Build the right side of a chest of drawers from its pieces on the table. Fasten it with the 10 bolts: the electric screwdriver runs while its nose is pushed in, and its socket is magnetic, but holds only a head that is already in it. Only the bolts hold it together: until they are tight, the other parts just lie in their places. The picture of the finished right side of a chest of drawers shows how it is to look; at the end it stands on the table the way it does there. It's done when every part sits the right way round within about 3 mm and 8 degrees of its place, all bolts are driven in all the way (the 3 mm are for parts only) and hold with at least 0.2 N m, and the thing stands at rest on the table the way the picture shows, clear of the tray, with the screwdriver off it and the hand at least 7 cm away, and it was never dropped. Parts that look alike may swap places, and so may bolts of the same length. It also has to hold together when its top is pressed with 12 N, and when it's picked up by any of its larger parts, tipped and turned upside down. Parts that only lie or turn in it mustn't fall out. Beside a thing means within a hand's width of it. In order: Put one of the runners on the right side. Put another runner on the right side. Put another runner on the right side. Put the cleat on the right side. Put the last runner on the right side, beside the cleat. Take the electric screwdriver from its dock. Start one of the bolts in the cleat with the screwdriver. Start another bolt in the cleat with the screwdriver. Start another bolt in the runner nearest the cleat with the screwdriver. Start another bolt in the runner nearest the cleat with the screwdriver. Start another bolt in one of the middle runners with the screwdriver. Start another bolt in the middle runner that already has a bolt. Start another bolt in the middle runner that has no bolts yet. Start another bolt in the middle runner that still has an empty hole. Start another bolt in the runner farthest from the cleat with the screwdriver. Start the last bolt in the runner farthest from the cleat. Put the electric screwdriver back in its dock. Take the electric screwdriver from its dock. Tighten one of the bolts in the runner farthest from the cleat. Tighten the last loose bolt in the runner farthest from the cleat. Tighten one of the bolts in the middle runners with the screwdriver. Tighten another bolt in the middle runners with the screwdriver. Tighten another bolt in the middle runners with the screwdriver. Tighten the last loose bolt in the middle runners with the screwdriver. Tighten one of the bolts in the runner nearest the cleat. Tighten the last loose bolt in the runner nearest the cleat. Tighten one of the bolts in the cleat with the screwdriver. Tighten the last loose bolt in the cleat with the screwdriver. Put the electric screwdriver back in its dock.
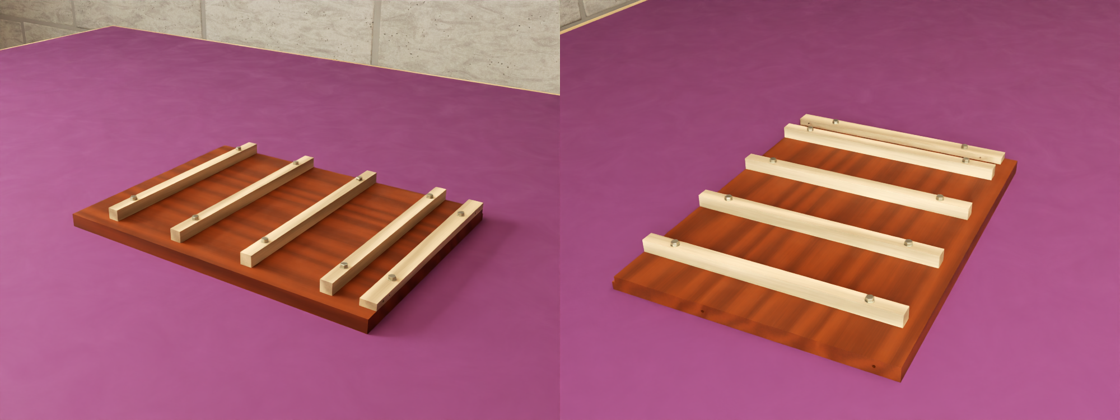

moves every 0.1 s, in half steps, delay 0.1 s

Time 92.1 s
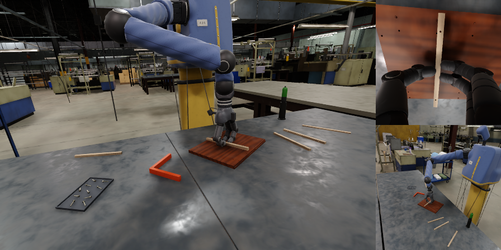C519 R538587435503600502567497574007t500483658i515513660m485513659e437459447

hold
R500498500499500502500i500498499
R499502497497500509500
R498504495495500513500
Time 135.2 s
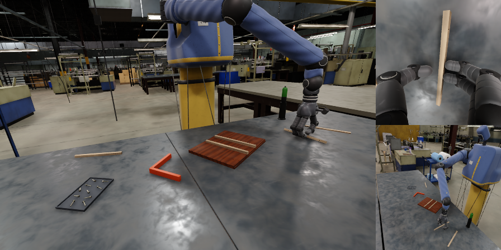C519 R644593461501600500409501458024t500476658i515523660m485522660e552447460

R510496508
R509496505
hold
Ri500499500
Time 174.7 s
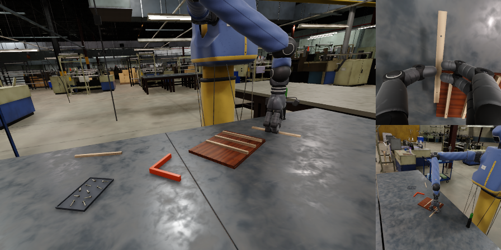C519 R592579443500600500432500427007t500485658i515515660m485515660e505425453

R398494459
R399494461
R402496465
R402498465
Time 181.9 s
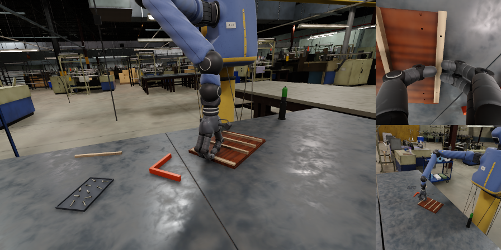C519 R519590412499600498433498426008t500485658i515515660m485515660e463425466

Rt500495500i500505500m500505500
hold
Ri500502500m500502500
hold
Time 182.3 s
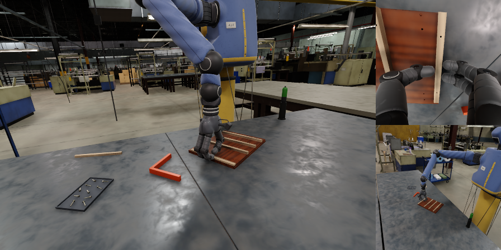C519 R519590412499600498433498426017t500480658i515519660m485519660e463425466

R501496503t500499501
R501494503
R501492503
R501490503
hold
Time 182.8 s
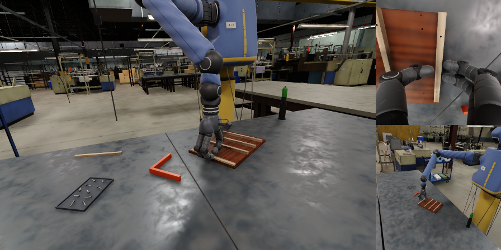C519 R519589412499600498433498426019t500479659i515520660m485520660e463424466

R501494503
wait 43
R501494503
R501488503
R501476503
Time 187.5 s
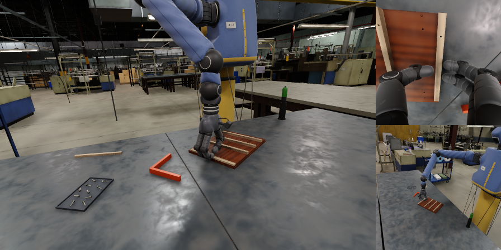C519 R519588412499600498433498426019t500479659i515520660m485520660e462424466

R501458503
R501444503
R502440501
R501446503
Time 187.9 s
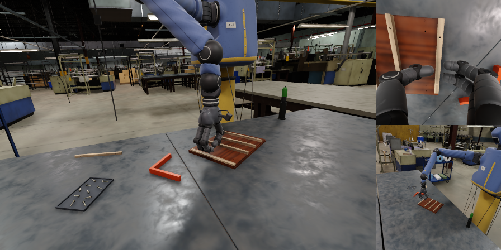C519 R519578413500600498433498426019t500479659i515520660m485520660e459418468

R502458501
R501474503e494502504
R503486503
R501494503
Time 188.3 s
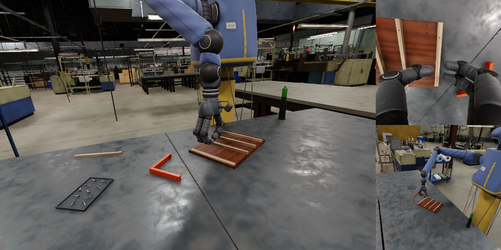C519 R519573413499600498433498426019t500479659i515520660m485520660e456416470

hold
hold
hold
B500499500
B500497500
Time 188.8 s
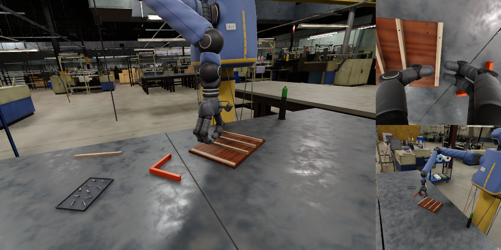C519 R519572412499600498433498426019t500479659i515520660m485520660e456416470

B500493500
B500488500
B500483500
B500480500
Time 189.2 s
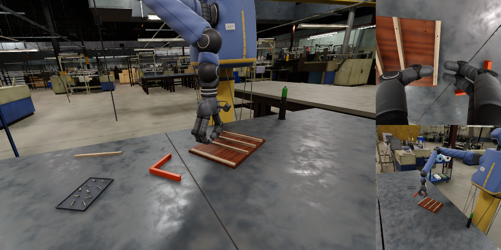C519 R515572411499600498433498426019t500479659i515520660m485520660e452416468

B500476500
B500472500
B500468499
B500464499
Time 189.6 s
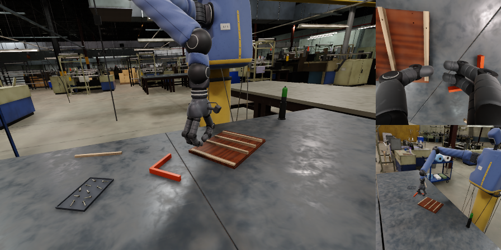C519 R505572408499600498433498426019t500479659i515520660m485520660e441416465

B500461500
B500459500
B499457499
B499454499
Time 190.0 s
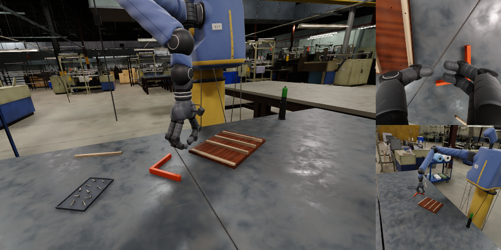C519 R489573403499600499433498426019t500479659i515520660m485520660e425416460

B500453500
B500452500
B500452499
B500450499
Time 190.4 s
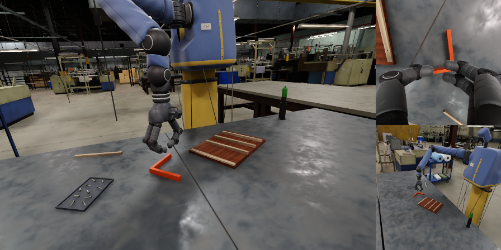C519 R470573397499600499432499426019t500479659i515520660m485520660e406416454

B500450500
B500450500
B500451499
B500453499
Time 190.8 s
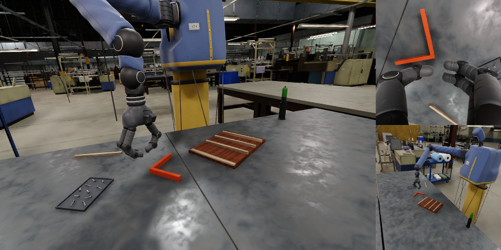C519 R450573391499600498432499426019t500479659i515520660m485520660e386416447

B500454500
B500456500
B499458499
B499461499
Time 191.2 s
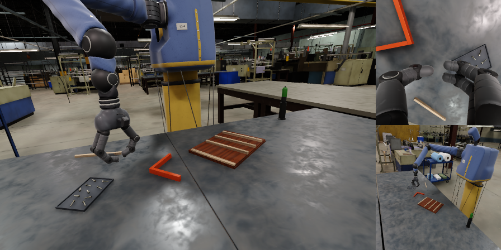C519 R432573385499600499432499426019t500479659i515520660m485520660e368416442

B500463500
B500467500
B500470500
B500474500
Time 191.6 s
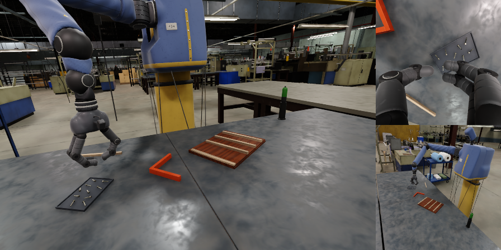C519 R417573381500600499432499427019t500479659i515520660m485520660e354416438

B500478500
B500482499
B500486499
B500490500
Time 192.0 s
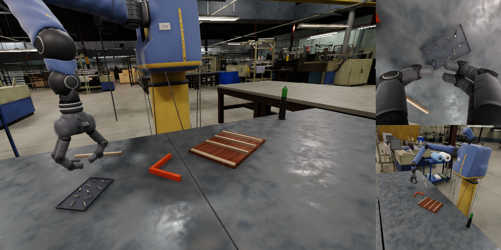C519 R409572378499600499432499427019t500479659i515520660m485520660e347416435

B500495500
hold
hold
hold
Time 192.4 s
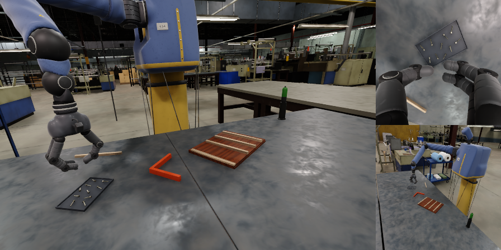C519 R407573377499600499432499427019t500479659i515520660m485520660e345416435

hold
hold
hold
hold
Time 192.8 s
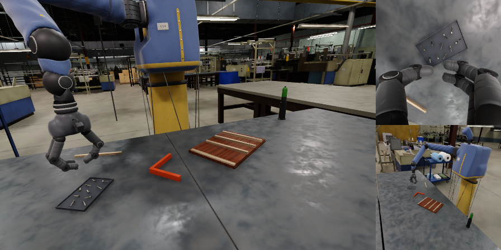C519 R407573377499600499432499427019t500479659i515520660m485520660e345416435

hold
hold
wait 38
R501494504t500497500i500503500m500503500
R498490510500504500500e489510507
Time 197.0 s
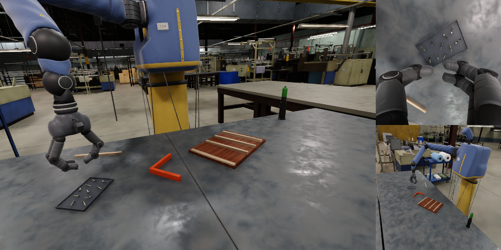C519 R407572378499600499432498427020t500478659i515520660m485520660e345416435

R495484519500512500500t500498500e476518515
R493482531500530500500e461526524
R493482536498548499500e453538530
R490490539500564500500
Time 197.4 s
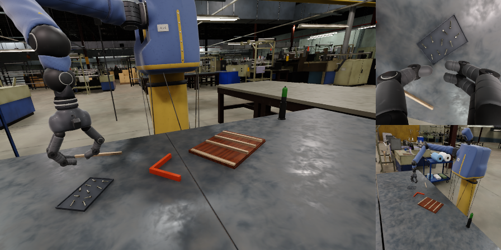C519 R406570382499600498422498438024t500476659i515523660m485523660e340418438

R490488535501574498500
R495494532501578498500
R495494530500580500500
R496494528500580500500
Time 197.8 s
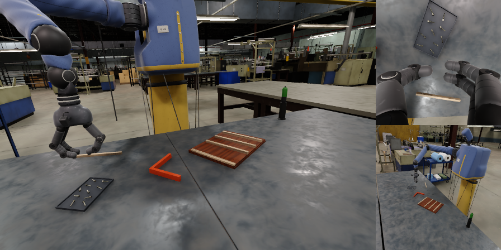C519 R404568389499600498400499494024t500476659i515523660m485523660e331425445

R494494528498580499500
R494498530498580499500
R492498529501580498500e484514515
R492498527501578498500
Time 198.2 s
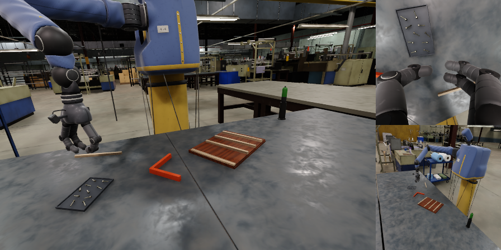C519 R402568395499600499413500550024t500476659i515523660m485523660e326428449

R495496526498578499500
R495502530500580500500
R494498528500580500500e484510515
R494498530501580498500
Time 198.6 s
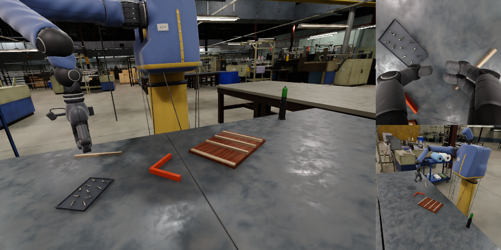C519 R401569399499600499448500586024t500476659i515523660m485523660e323430451

R494498528498582499500
R492502529500580500500e484512515
R493498525498580499500
R495498526500580500500
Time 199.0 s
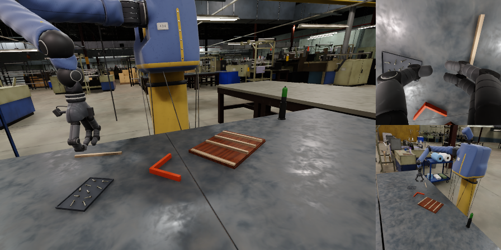C519 R399569405499600499512501599024t500476659i515523660m485523660e319432455

R496498528501580498500
R494500528501580498500e486506516
R494500528500578500500
R495500526500578500500
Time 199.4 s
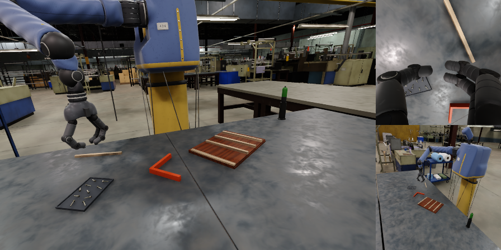C519 R398569410499600500564501577024t500476659i515523660m485523660e316433459

R495502526500572500500
R498500516500546500500
hold
hold
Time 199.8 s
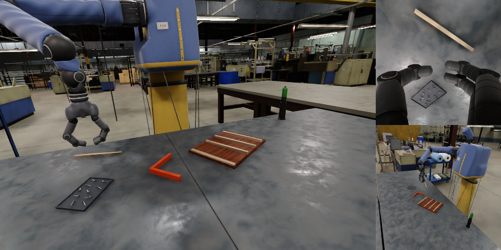C519 R397570413499600500586501550024t500476659i515523660m485523660e314435461

R501496503
hold
hold
hold
hold
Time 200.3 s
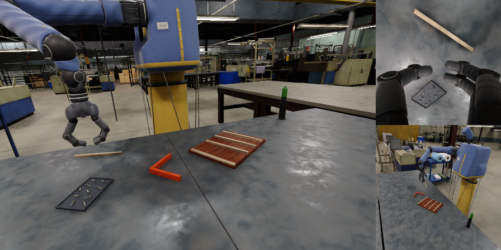C519 R397570414499600500586501551024t500476659i515523660m485523660e314435461

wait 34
R498498510500506500500
R498500518500514500500
R494500523498532499500e487498512
R493498525498548499500
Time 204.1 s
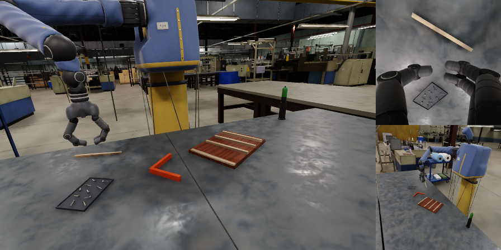C519 R396570416499600500591501540024t500476659i515523660m485523660e313435462

R492498527500564500500
R494500530500574500500
R494506530500580500500
R494508530500580500500e488504517
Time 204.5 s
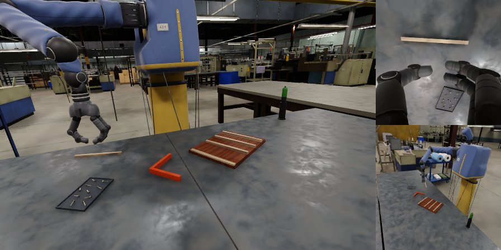C519 R395571421499600500600501491024t500476659i515523660m485523660e310436466

R494510530501582498500
R494508528500580500500
R494510530500580500500
R494510528498580499500
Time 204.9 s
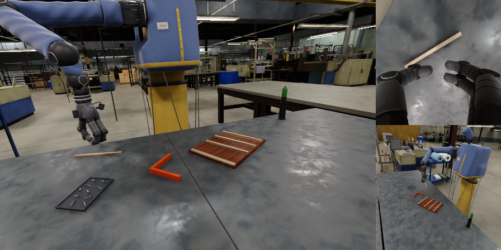C519 R393574427499600501577501437024t500476659i515523660m485523660e307438469

R494512528498580499500e488504515
R494516528500578500500
R496518522501572498500
R497522520501564498500
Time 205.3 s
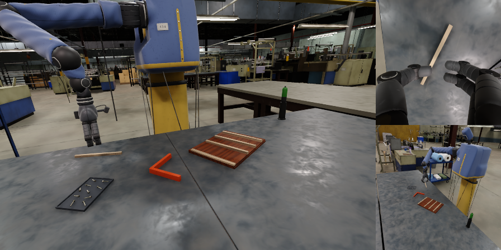C519 R391578432500600501532501405024t500476659i515523660m485523660e306439471

R496534518500550500500
R496544516500534500500
R498542510500516500500
R500534506e506510494
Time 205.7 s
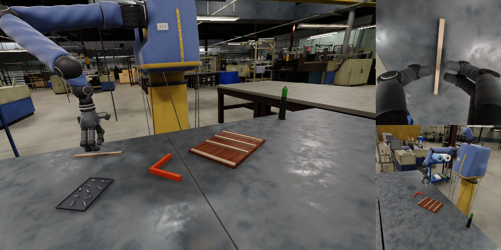C519 R390586435500600501506501400024t500476659i515523660m485523660e306443471

R501522503498500499500
R501514503
hold
R501500503
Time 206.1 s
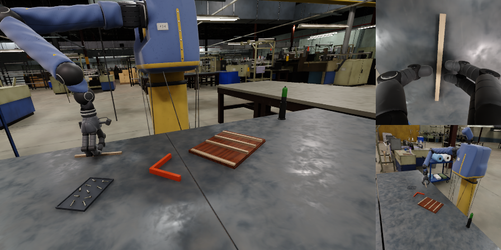C519 R390590435500600501506501400024t500476659i515523660m485523660e307444470

hold
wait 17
R501500503
R501502503
R501504503
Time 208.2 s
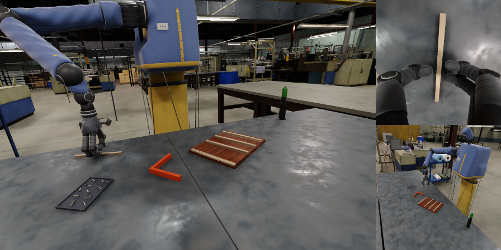C519 R390591435501600501506501400024t500476659i515523660m485523660e307444471

R501506503
R501504504
R501502503
R501500503
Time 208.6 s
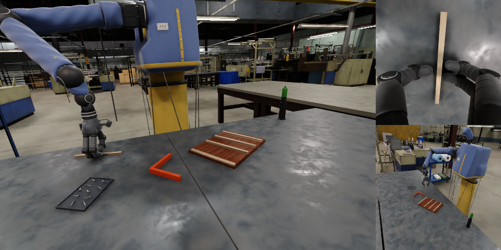C519 R390592435500600501506501400024t500476659i515523660m485523660e307445470

R502500501
R502500501
R502500501
R499500502
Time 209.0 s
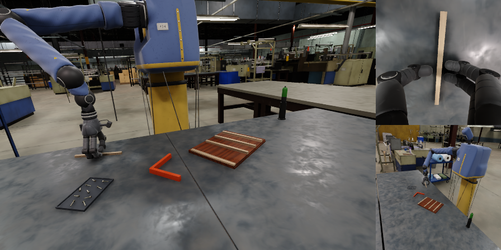C519 R390593435500600501506501400024t500476659i515523660m485523660e308445470

R499500502
hold
R501500503
hold
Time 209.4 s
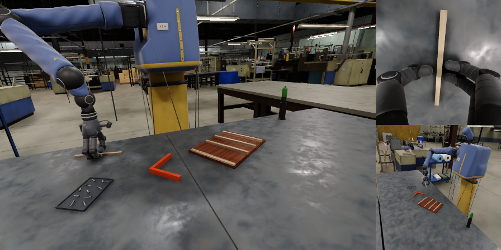C519 R390594435500600501506500400024t500476659i515523660m485523660e308445470

R501496503
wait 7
R501498503
R502498505
R501498509
R502496513
R501492515
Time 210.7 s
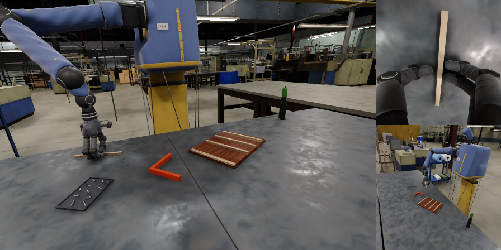C519 R390594436500600500506500400024t500476659i515523660m485523660e308446470

R501490515
R501490515
R502492513
R502494511
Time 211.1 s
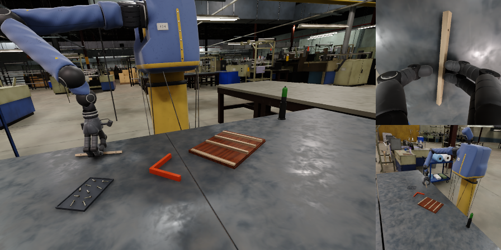C519 R390592438500600500506500400024t500476659i515523660m485523660e306445472

R503496510
R502496507
hold
hold
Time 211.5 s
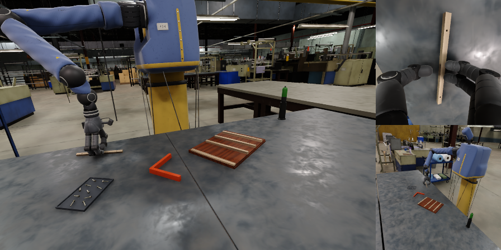C519 R390592440500600500506500400024t500476659i515523660m485523660e306445472

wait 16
R502500501
R501504498
R499506496
R501508496
